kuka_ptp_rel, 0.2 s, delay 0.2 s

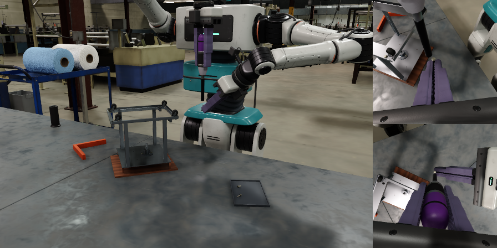R joints 120 -2 -93 87 -59 88 -68, 348 87 357, -1 0 -100, 42 91 0, 33. L joints 71 65 -84 116 -57 58 -68, 345 103 207, -18 -74 -65, -97 24 0, 2. Torso joints 395. Base. Camera 1268 562 459, -83 -48 -29, -50 86 0

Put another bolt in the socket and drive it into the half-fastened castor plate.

R: PTP_REL {A1 -0.18, A2 -0.05, A3 -0.18, A4 0.41, A5 -0.17, A6 -0.39, A7 0.31}
R: GRIP(22.7)
L: GRIP(0.0)
